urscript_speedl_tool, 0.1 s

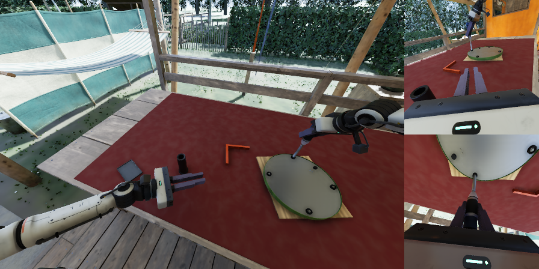R 468 417 435, 5 83 56, -100 1 9, 31. L -5 484 262, 92 20 32, 33 0 -94, 15. Base. Camera 594, 0 69 72, 100 0 0

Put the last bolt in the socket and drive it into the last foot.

speedl(in_tool([0.010, -0.001, 0.014, 0.00, 0.00, 0.00]), a=5) # right
rq_move(255) # right
speedl(in_tool([0.000, 0.000, 0.000, 0.00, 0.00, 0.00]), a=5) # left
rq_move(226) # left
set_base([0.000, 0.000, 0.00])
